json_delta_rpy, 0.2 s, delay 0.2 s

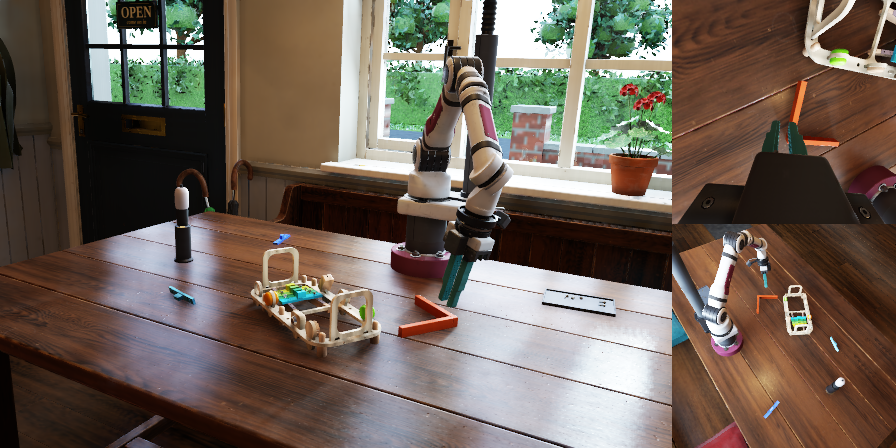R 381 188 83, -4 -24 -97, -45 -86 23, 12. Camera 1375 488 471, -85 -46 -24, -49 87 3

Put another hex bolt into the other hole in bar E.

{"arm": {"position": {"x": -17.9, "y": 30.5, "z": -4.7}, "rotation": {"roll": 0.4, "pitch": 2.4, "yaw": 7.6}}}
